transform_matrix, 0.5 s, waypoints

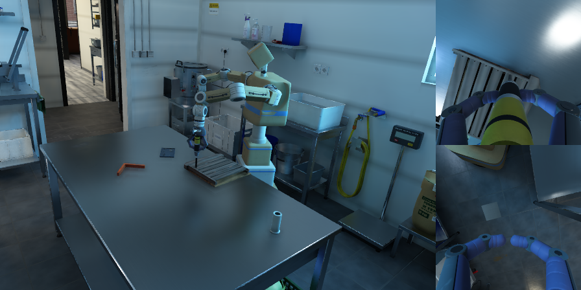R 391 -520 92, 0 1 -100, 97 23 0, 6, tips 0 -12 130, 0 11 130. L 494 424 158, 3 11 -99, 85 -53 -3, 24, tips 0 22 130, 0 -19 130. Base. Camera 663 2169 894, -15 -92 -37, -99 14 7
right matrix: -0.228 0.974 -0.002 0.391 0.974 0.228 0.010 -0.520 0.010 0.000 -1.000 0.092; gripper: 0.006; thumb: 0.000 -0.012 0.130; index: 0.000 0.011 0.130
left matrix: 0.527 0.849 0.034 0.494 0.842 -0.527 0.113 0.424 0.114 -0.031 -0.993 0.158; gripper: 0.024; thumb: 0.000 0.022 0.130; index: 0.000 -0.019 0.130
base: 0.000 0.000 0.000

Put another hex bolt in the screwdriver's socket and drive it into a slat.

right index: 0.000 0.011 0.131
left matrix: 0.527 0.849 0.034 0.493 0.842 -0.527 0.113 0.425 0.114 -0.031 -0.993 0.153; gripper: 0.009; thumb: 0.000 0.002 0.118; index: 0.000 0.010 0.110
